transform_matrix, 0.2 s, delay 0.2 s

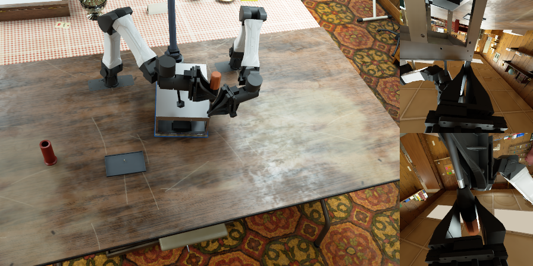R 442 29 1007, 31 95 0, -95 31 -2, 36. L 444 31 901, 13 -99 -10, 99 13 1, 10. Camera 1401 -410 2071, -58 25 -78, 29 95 9
right matrix: 0.019 -0.952 0.306 0.442 -0.009 0.305 0.952 0.029 -1.000 -0.021 -0.003 1.007; gripper: 0.036
left matrix: -0.008 0.991 0.132 0.444 0.104 0.133 -0.986 0.031 -0.995 0.006 -0.104 0.901; gripper: 0.010

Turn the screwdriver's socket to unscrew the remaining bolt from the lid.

right matrix: 0.019 -0.952 0.305 0.442 -0.009 0.305 0.952 0.029 -1.000 -0.021 -0.003 1.007; gripper: 0.026
left matrix: -0.010 0.982 0.189 0.444 0.103 0.189 -0.977 0.031 -0.995 0.010 -0.103 0.901; gripper: 0.000
